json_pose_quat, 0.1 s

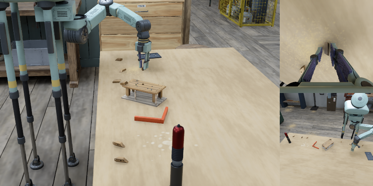R 616 15 28, 0 0 -100, 81 -58 0, 25. Base. Camera 429 -2030 760, 7 91 -41, 100 -8 0
{"arm": {"position": [0.616, 0.015, 0.028], "rotation": [0.000, -0.889, -0.457, 0.000], "gripper": 0.025}, "base": [0.000, 0.000, 0.000]}

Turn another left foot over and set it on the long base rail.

{"arm": {"position": [0.617, 0.016, 0.022], "rotation": [0.001, -0.889, -0.458, -0.001]}}
